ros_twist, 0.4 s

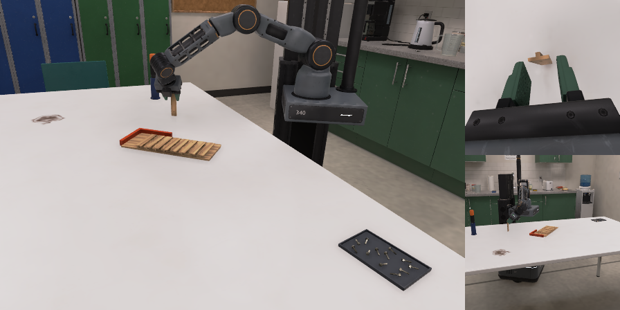R 93 -567 95, -67 0 -75, 0 100 0, 37. Base. Camera 1481 -216 469, -91 -6 -41, -8 100 3

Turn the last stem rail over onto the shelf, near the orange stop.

twist: {linear: {x: -0.001, y: -0.001, z: 0.006}, angular: {x: 0.00, y: 0.00, z: 0.00}}
gripper: {position: 0.019}
cmd_vel: {linear: {x: 0.000, y: 0.000}, angular: {z: 0.000}}
